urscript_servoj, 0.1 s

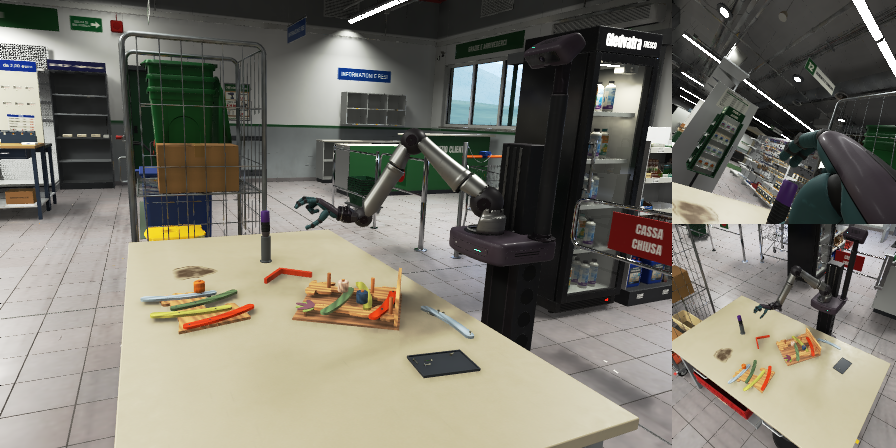R joints 50 55 11 96 -29 -68 15, 629 -363 205, 86 -19 -47, 41 -27 87, 74, tips 15 2 124, 24 91 125, 6 92 125, -10 41 63, -21 39 57. Torso joints 644. Base. Camera 1208 1304 573, -39 -90 -22, -92 39 3
servoj([0.8790, 0.9516, 0.1886, 1.6786, -0.5052, -1.1945, 0.2594])
rq_move(58)
set_thumb([0.015, 0.002, 0.124])
set_index([0.024, 0.091, 0.125])
set_middle([0.006, 0.092, 0.125])
set_ring([-0.010, 0.041, 0.063])
set_little([-0.021, 0.039, 0.057])
set_torso([0.644])
set_base([0.000, 0.000, 0.0000])

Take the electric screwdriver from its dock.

servoj([0.9015, 0.9689, 0.2347, 1.6153, -0.4329, -1.0698, 0.3890])
rq_move(64)
set_thumb([0.015, 0.004, 0.124])
set_index([0.024, 0.089, 0.125])
set_middle([0.006, 0.090, 0.125])
set_ring([-0.010, 0.041, 0.066])
set_little([-0.021, 0.039, 0.059])
